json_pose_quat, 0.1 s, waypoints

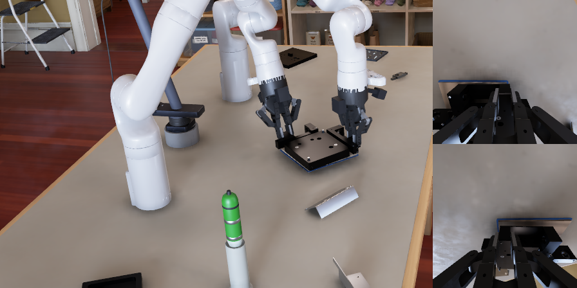R 317 -12 58, 24 -24 -94, 72 70 1, 18. L 507 -21 58, 0 0 -100, 70 -71 0, 18. Camera 810 -1582 851, -36 82 -44, 93 35 -12
{"right": {"position": [0.317, -0.012, 0.058], "rotation": [0.161, 0.384, 0.907, -0.065], "gripper": 0.018}, "left": {"position": [0.507, -0.021, 0.058], "rotation": [0.002, -0.925, -0.381, 0.000], "gripper": 0.018}}

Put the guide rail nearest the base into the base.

{"right": {"position": [0.318, -0.011, 0.058], "rotation": [0.163, 0.379, 0.909, -0.066], "gripper": 0.000}, "left": {"position": [0.505, -0.020, 0.057], "rotation": [0.002, -0.926, -0.378, 0.001], "gripper": 0.000}}
